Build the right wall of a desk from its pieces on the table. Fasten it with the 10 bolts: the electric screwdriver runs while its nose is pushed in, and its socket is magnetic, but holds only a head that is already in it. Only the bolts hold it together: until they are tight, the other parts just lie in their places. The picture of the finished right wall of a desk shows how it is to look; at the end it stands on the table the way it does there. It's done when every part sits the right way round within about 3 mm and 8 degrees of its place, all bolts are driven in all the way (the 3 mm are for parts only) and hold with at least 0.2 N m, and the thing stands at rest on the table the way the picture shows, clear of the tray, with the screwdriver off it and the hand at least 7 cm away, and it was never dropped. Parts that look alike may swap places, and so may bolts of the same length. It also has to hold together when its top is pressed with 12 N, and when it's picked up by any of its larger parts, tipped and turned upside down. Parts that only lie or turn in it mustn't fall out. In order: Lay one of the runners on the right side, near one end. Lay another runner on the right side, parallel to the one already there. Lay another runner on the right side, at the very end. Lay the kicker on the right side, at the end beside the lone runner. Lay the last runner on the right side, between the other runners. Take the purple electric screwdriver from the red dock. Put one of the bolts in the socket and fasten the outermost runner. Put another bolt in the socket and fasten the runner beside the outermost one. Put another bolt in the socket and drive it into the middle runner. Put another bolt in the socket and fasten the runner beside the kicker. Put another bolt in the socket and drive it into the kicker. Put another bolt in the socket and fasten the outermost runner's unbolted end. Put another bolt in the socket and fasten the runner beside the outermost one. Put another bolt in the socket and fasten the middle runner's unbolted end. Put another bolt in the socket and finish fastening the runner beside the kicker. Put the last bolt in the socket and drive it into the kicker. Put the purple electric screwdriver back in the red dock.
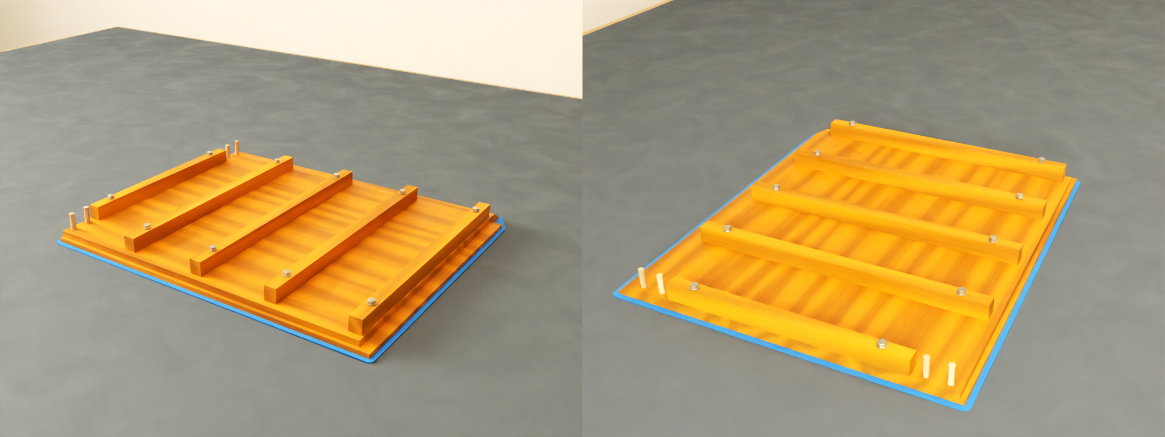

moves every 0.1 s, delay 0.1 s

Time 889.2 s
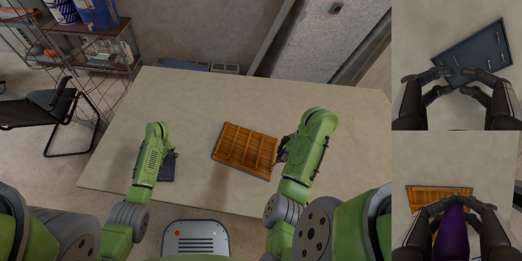C556 R596663329499600498466498406000t520495642i518507644m482511645r482481646e558620264 L459695340498600501447500415011t518513630i518486630m482487630r482513630e452632263 E500556

hold
hold
hold
R499504499
hold
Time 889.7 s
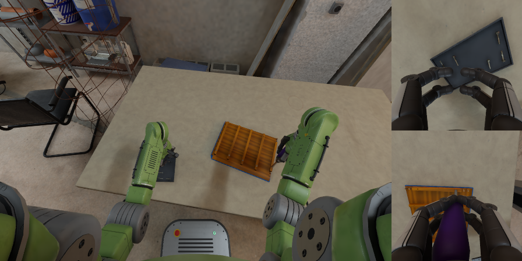C556 R596664329499600498466498406000t520495642i518507644m482511645r482481646e558620264 L459695340498600501447500415011t518513630i518486630m482487630r482513630e452632263 E500556

R500503498
hold
R500503499
hold
hold
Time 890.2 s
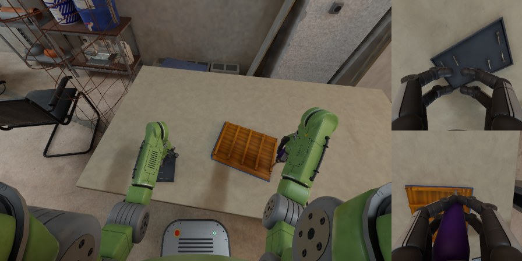C556 R596664329499600498466498406000t520495642i518507644m482511645r482481646e558620264 L459695340498600501447500415011t518513630i518486630m482487630r482513630e452632263 E500556

hold
R500504499
hold
hold
hold
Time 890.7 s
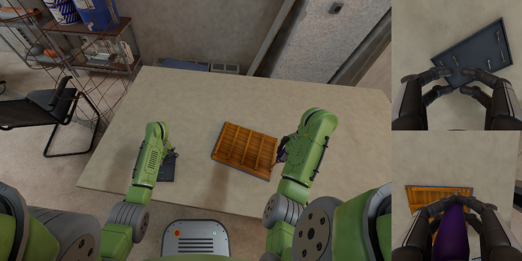C556 R596664329499600498466498406000t520495642i518507644m482511645r482481646e558620264 L459695340498600501447500415011t518513630i518486630m482487630r482513630e452632263 E500556

hold
hold
hold
hold
hold
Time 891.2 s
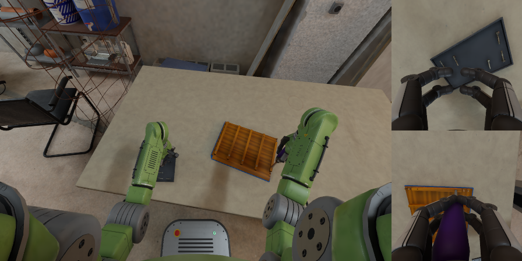C556 R596664329499600498466497406000t520495642i518507644m482511645r482481646e558620264 L459695340498600501447500415011t518513630i518486630m482487630r482513630e452632263 E500556

hold
R499503498
hold
R500503499
R500504499
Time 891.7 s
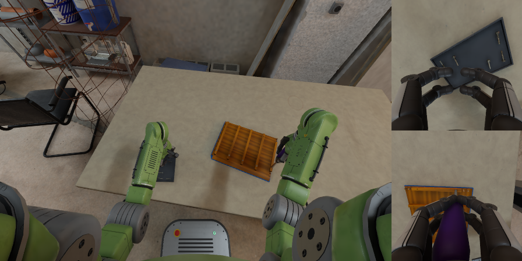C556 R595664329499600498466498406000t520495642i518507644m482511645r482481646e558620264 L459695340498600501447500415011t518513630i518486630m482487630r482513630e452632263 E500556

hold
hold
R500503499
hold
hold
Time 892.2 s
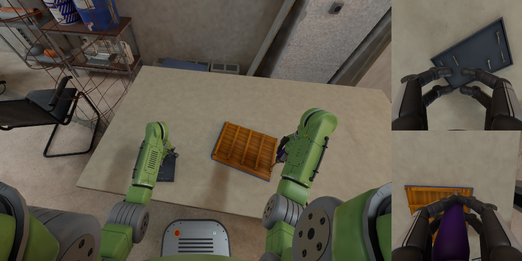C556 R596664329499600498466498406000t520495642i518507644m482511645r482481646e558620264 L459695340498600501447500415011t518513630i518486630m482487630r482513630e452632263 E500556

hold
hold
hold
R500503499
hold
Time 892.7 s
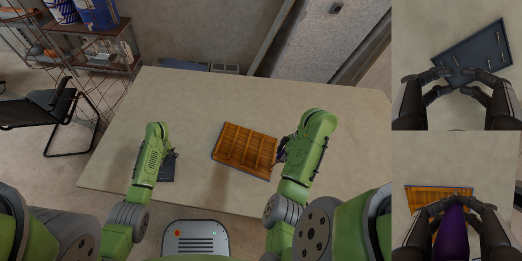C556 R595664329499600498466498406000t520495642i518507644m482511645r482481646e558620264 L459695340498600501447500415011t518513630i518486630m482487630r482513630e452632263 E500556

hold
R499503499
hold
R500503498
hold
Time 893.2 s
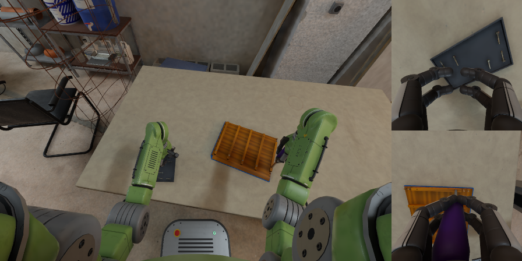C556 R595665329499600498466498406000t520495642i518507644m482511645r482481646e558620264 L459695340498600501447500415011t518513630i518486630m482487630r482513630e452632263 E500556

R500503499
hold
hold
hold
hold
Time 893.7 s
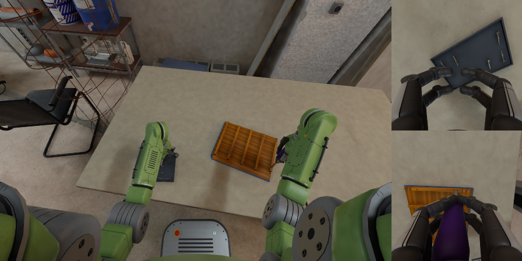C556 R596665329499600498467498406000t520495642i518506644m482511645r482481646e558620264 L459695340498600501447500415011t518513630i518486630m482487630r482513630e452632263 E500556

hold
Re501513501
Le500500500
hold
R500503499
